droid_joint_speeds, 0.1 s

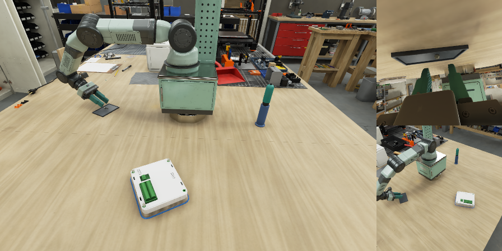R joints 83 83 -24 62 27 96 -8, -13 -448 42, 19 79 -58, -97 23 0, 32. Camera 887 24 534, -82 -2 -57, -4 100 2

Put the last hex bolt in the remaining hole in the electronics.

[-0.02, 0.07, 0.01, -0.07, -0.06, -0.02, -0.05, 0.71]
